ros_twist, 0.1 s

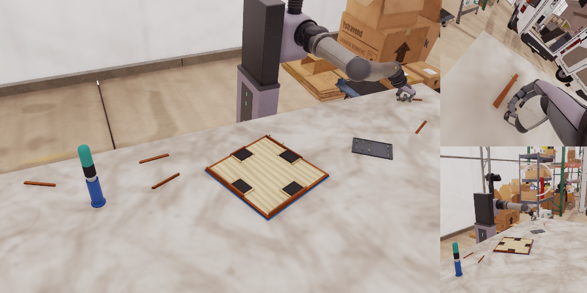R 450 -367 1, 6 11 -99, 88 -47 0, 0, tips 15 34 90, 16 45 91, 5 37 57, -8 35 51. Base. Camera -862 -1488 914, 28 74 -61, 94 -35 0

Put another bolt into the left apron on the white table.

twist: {linear: {x: 0.011, y: 0.019, z: -0.009}, angular: {x: 0.00, y: 0.00, z: 0.00}}
gripper: {position: 0.000}
thumb: {thumb_x: 0.000, thumb_y: 0.000, thumb_z: 0.000}
index: {index_x: 0.000, index_y: 0.000, index_z: 0.000}
middle: {middle_x: 0.000, middle_y: 0.000, middle_z: 0.000}
ring: {ring_x: 0.000, ring_y: 0.000, ring_z: 0.000}
cmd_vel: {linear: {x: 0.000, y: 0.000}, angular: {z: 0.00}}
